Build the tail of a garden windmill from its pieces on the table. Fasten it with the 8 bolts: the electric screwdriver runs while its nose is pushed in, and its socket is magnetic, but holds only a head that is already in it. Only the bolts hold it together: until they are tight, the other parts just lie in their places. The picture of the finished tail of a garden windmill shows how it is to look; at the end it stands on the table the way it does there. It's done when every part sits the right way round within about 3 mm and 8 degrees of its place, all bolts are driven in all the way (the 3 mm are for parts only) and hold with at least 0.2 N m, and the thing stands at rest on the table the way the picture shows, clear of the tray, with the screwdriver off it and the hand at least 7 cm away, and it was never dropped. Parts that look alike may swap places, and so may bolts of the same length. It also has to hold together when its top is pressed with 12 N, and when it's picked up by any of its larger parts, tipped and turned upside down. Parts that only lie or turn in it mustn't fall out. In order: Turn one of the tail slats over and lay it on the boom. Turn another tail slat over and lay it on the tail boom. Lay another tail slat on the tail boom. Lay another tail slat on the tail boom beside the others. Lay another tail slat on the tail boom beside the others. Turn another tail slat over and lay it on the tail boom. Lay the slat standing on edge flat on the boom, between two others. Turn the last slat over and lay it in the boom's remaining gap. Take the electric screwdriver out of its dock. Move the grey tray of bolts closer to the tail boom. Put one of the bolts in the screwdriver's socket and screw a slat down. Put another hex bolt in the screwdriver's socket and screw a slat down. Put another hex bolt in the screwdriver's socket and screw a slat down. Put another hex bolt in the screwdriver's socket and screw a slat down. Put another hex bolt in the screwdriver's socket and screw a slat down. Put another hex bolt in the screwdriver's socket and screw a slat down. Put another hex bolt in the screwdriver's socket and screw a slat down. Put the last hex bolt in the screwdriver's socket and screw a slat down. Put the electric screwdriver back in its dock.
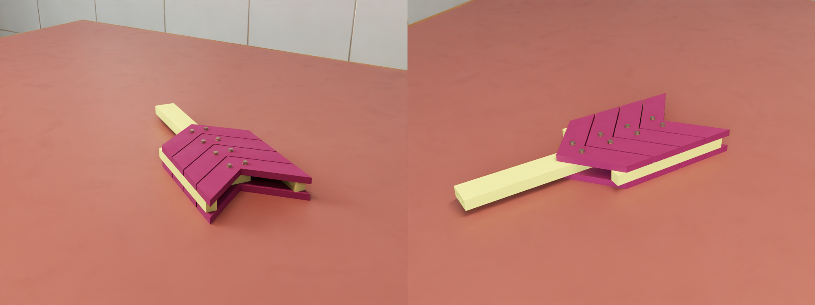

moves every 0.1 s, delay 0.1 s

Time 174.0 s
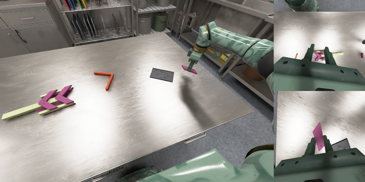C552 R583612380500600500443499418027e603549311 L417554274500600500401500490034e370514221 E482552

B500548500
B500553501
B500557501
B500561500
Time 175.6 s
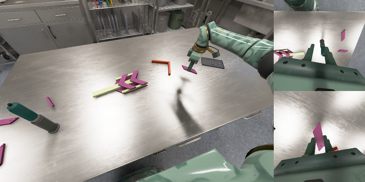C552 R583612380500600500443500418027e603549311 L417554274500600500401500490034e370514221 E482552

B500536500
B500531500
B500524500
B500518500
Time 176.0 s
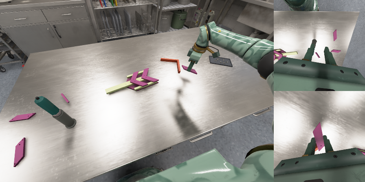C552 R583612380500600500443500418027e603549311 L417554274501600500401500490034e370514221 E482552

B500511500
hold
hold
hold
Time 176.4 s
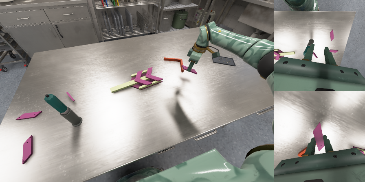C552 R583612380500600500443500418027e603549311 L417554274501600500401501490034e370514221 E482552

hold
hold
hold
hold
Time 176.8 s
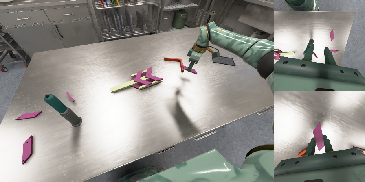C552 R583612380500600500443500418027e603549311 L417554274500600500401500490034e370514221 E482552

hold
hold
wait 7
R495499499500497500500
R489498498500493500500
